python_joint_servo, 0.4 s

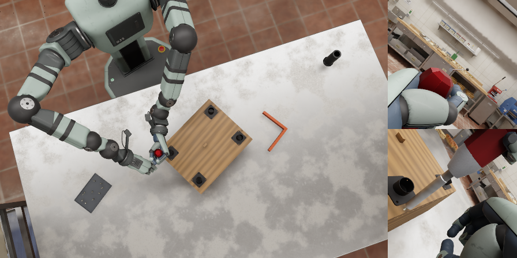R joints 130 44 30 103 10 4 -60, 590 -211 165, 20 11 -97, 86 45 23, 0, tips 14 30 90, 15 48 92, 6 36 63, -8 34 55. L joints 118 -14 36 84 -11 58 55, 601 -197 301, 34 -94 8, -94 -34 -7, 0, tips 30 -54 86, 16 -29 61, 5 -28 60, -7 -25 56. Torso joints 678. Base. Camera 725 -89 1418, -13 8 -99, 55 83 0
right.servo_j([2.263, 0.775, 0.528, 1.804, 0.172, 0.064, -1.051])
right.gripper.move(0.000)
right.move_thumb(0.014, 0.030, 0.090)
right.move_index(0.015, 0.048, 0.092)
right.move_middle(0.006, 0.036, 0.063)
right.move_ring(-0.008, 0.034, 0.055)
left.servo_j([2.054, -0.242, 0.634, 1.461, -0.185, 1.006, 0.964])
left.gripper.move(0.000)
left.move_thumb(0.030, -0.054, 0.086)
left.move_index(0.016, -0.029, 0.061)
left.move_middle(0.005, -0.028, 0.060)
left.move_ring(-0.007, -0.025, 0.056)
torso.move(0.678)
base.move(0.000, 0.000, 0.000)

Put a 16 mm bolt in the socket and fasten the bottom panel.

right.servo_j([2.265, 0.775, 0.528, 1.804, 0.173, 0.062, -1.050])
right.move_middle(0.005, 0.036, 0.063)
right.move_ring(-0.008, 0.033, 0.055)
left.servo_j([2.040, -0.232, 0.640, 1.461, -0.203, 1.005, 0.931])
left.move_thumb(0.028, -0.063, 0.080)
left.move_index(0.018, -0.038, 0.045)
left.move_middle(0.004, -0.038, 0.048)
left.move_ring(-0.008, -0.035, 0.043)
torso.move(0.677)
